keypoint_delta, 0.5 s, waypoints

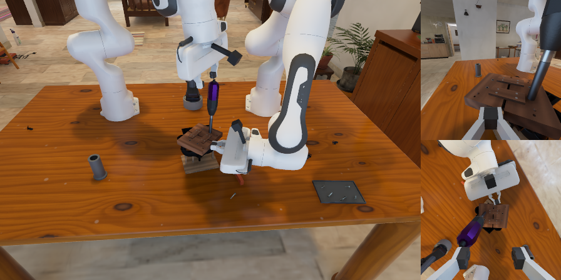R -6 304 655, 13 99 -4, -52 4 -85, 56. L 21 525 620, -98 0 21, 21 0 98, 0. Camera 669, 1 63 78, 100 -1 0

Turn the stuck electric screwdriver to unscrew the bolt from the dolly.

R500500500500500500500500500 L479499486513501534507501536
